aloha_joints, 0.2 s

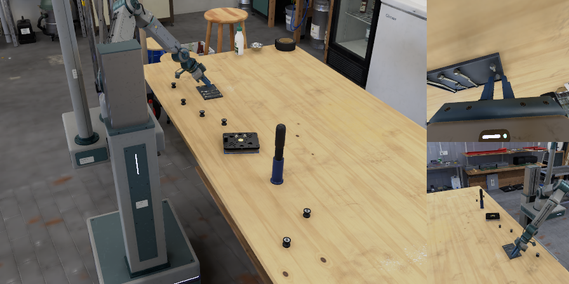R joints 19 59 -37 103 31 0 -144, 410 -508 22, 1 -63 -78, 98 -15 13, 17. Torso joints 496. Base. Camera -1564 210 1006, 79 -30 -54, -36 -93 -1
[0.338, 1.029, -0.643, 1.795, 0.545, -0.002, -2.507, 0.15, 0.496, 0.000, 0.000, 0.000]

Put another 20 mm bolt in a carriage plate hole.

[0.338, 1.029, -0.643, 1.794, 0.545, -0.002, -2.507, 0.00, 0.496, 0.000, 0.000, 0.000]
